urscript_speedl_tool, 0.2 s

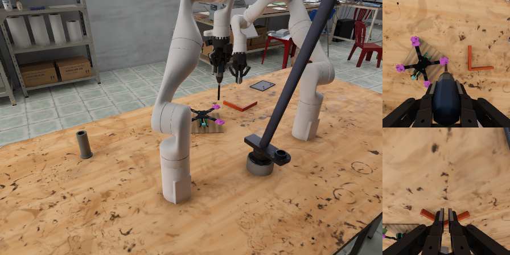R 267 572 1470, 0 93 -36, 100 1 3, 8. L 132 424 1237, 1 100 -1, 79 0 62, 34. Camera 1433, 0 52 86, 100 0 0

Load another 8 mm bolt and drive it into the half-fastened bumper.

speedl(in_tool([0.062, 0.099, -0.027, 0.07, 0.19, 1.19]), a=5) # right
rq_move(228) # right
speedl(in_tool([0.000, 0.000, 0.000, 0.00, 0.00, 0.00]), a=5) # left
rq_move(183) # left
